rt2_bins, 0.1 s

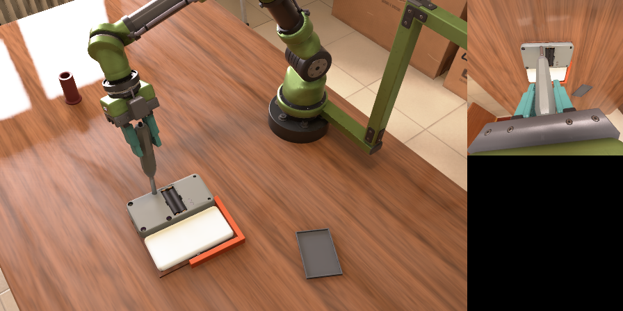R 452 9 209, -2 35 -94, -100 -5 0, 34. Camera 687 625 912, -39 -52 -76, -80 59 0

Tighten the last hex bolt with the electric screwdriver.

0 128 128 128 128 128 128 191
